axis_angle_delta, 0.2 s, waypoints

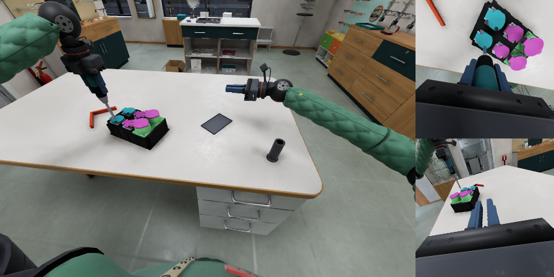R 763 -7 208, 17 98 -10, 98 -18 -1, 11. L 627 487 241, 1 1 -100, -1 -100 -1, 36. Base. Camera 141 12 529, 69 8 -72, 12 -99 0

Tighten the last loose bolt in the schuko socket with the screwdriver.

right position: 0.1 0.0 -0.1
left position: -0.1 -0.1 -0.6; rotation: -0.50 0.86 -0.03 0.2; gripper: 2.9
base: 0.0 0.0 0.0
